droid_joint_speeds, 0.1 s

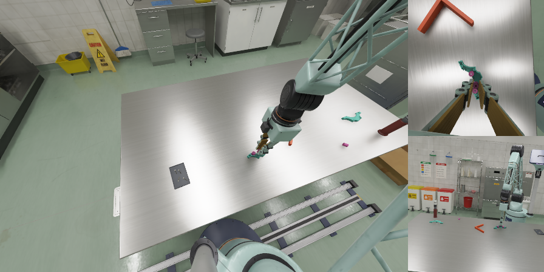R joints -27 27 137 0 16 -105, 476 231 58, 0 0 -100, -74 -68 -1, 16. Torso joints 8. Base. Head 38 56. Camera 36 254 666, 44 35 -83, 62 -79 0

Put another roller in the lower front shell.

[0.00, 0.02, 0.00, 0.00, -0.02, 0.00, 0.95, 0.000, 0.000, 0.000, 0.00, 0.00, 0.00]
